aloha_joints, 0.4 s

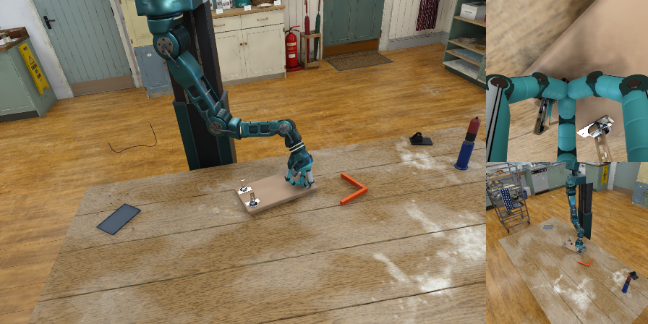R joints -81 16 79 -25 -63 -139, 195 440 31, 0 1 -100, -71 -70 0, 0, tips 0 -8 136, 8 4 136, -7 4 136. Torso joints 715. Base. Camera 1237 426 870, -81 -16 -56, -12 99 -11
[-1.405, 0.288, 1.377, -0.433, -1.103, -2.431, 0.00, 0.000, -0.008, 0.136, 0.008, 0.004, 0.136, -0.007, 0.004, 0.136, 0.715, 0.000, 0.000, 0.000]

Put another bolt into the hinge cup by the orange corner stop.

[-1.405, 0.288, 1.364, -0.435, -1.092, -2.426, 0.00, 0.000, -0.007, 0.136, 0.007, 0.003, 0.136, -0.006, 0.004, 0.136, 0.715, 0.000, 0.000, 0.000]
